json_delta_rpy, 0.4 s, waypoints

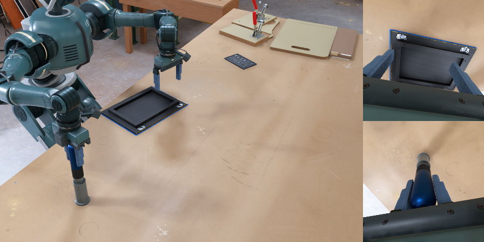R 524 -507 180, 0 0 -100, 99 -17 0, 35. L 510 68 159, 0 0 -100, -25 -97 0, 110. Base. Camera 1249 -1188 991, -39 72 -58, 87 48 2

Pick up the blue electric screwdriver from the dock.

{"right": {"position": {"x": 0.3, "y": 0.3, "z": 57.0}, "rotation": {"roll": 0.3, "pitch": 0.1, "yaw": 0.0}, "grip": 0.00}, "left": {"position": {"x": -0.4, "y": 0.4, "z": 0.5}, "rotation": {"roll": -0.3, "pitch": -0.2, "yaw": 0.0}}, "base": {"forward": -0.4, "left": 0.3, "turn_left": 0.1}}
